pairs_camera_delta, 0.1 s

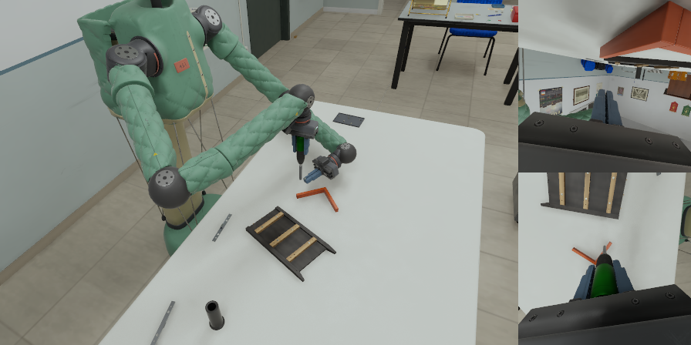R 151 -83 1220, 7 76 64, -88 -25 40, 31. L 197 29 1371, -82 53 -22, 49 43 -76, 2. Camera 1011, -8 -76 -65

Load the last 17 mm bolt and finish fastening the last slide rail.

R: position x=+0 y=+3 z=+2 rotation rx=+0.2 ry=+0.0 rz=-0.1 grip=-31 | L: position x=-21 y=+21 z=-26 rotation rx=+2.6 ry=-5.9 rz=+4.5 grip=-2
